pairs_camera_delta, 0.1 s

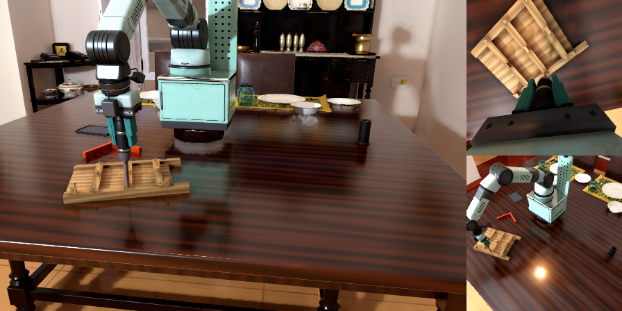R -267 -39 955, 3 88 47, 97 8 -22, 32. Camera 429, 1 -94 -33

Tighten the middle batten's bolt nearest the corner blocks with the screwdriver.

position x=+0 y=+4 z=+2 grip=-32
